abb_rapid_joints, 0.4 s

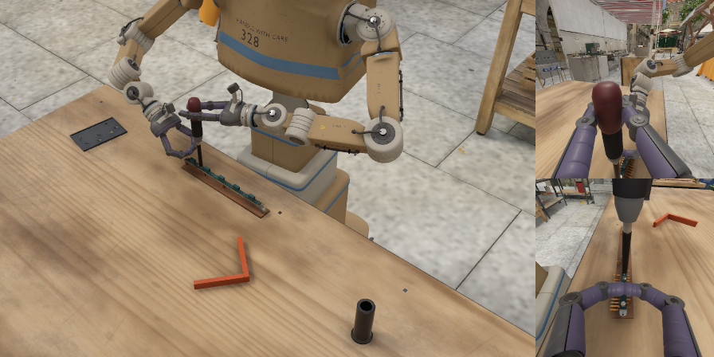R joints 30 43 -41 104 -54 5 128, 362 -97 57, 12 86 -50, 99 -14 0, 0, tips 0 -7 129, 0 4 129. L joints 57 34 -83 118 -4 -6 149, 351 -75 225, 20 -98 -8, -98 -20 1, 13, tips 0 -7 151, 0 -37 157. Torso joints 446. Base. Camera 1352 844 1178, -61 -42 -67, -56 83 -1
T_ROB_R: MoveAbsJ [30.0,43.2,-41.3,104.4,-54.3,4.9,128.2], vmax, fine, tool0;
T_ROB_R: g_MoveTo 0.0;
T_ROB_R: Set_thumb [0.0,-6.6,129.1];
T_ROB_R: Set_index [0.0,3.7,129.5];
T_ROB_L: MoveAbsJ [57.1,33.8,-82.7,118.0,-3.9,-6.2,149.4], vmax, fine, tool0;
T_ROB_L: g_MoveTo 13.0;
T_ROB_L: Set_thumb [0.0,-7.2,150.5];
T_ROB_L: Set_index [0.0,-36.8,157.0];
Set_torso [446.1];
Set_base [0.0,0.0,0.0];

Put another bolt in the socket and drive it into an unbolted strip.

T_ROB_R: MoveAbsJ [30.1,43.2,-41.3,104.3,-54.3,4.9,128.2], vmax, fine, tool0;
T_ROB_R: Set_thumb [0.0,-5.3,128.5];
T_ROB_R: Set_index [0.0,0.4,126.8];
T_ROB_L: MoveAbsJ [56.7,33.8,-83.8,119.1,-1.9,-8.9,148.7], vmax, fine, tool0;
T_ROB_L: g_MoveTo 0.0;
T_ROB_L: Set_thumb [6.0,-56.7,110.3];
T_ROB_L: Set_index [-6.0,25.7,139.9];
